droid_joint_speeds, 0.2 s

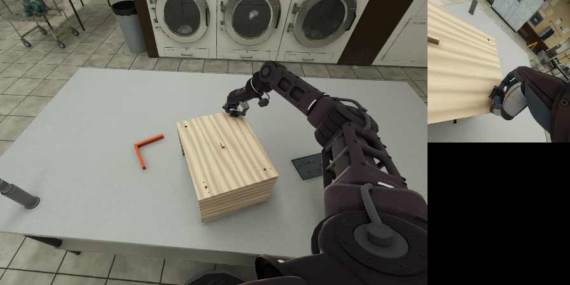R joints 56 52 -54 59 98 -62 -54, 569 -338 199, 0 0 -100, 68 73 0, 7, tips 14 26 89, 15 54 91, 6 37 57, -9 35 50, -18 34 46. Torso joints 755. Base. Head -26 51. Camera 119 -36 710, 56 -27 -78, -44 -90 0

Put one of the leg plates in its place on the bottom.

[-0.02, 0.00, 0.00, 0.01, 0.00, 0.02, 0.00, 1.00, 0.000, 0.000, 0.000, 0.000, 0.000, 0.000, 0.000, 0.001, -0.009, 0.000, 0.000, -0.006, 0.000, 0.000, 0.000, 0.000, 0.000, 0.000, 0.00, 0.00, 0.00]
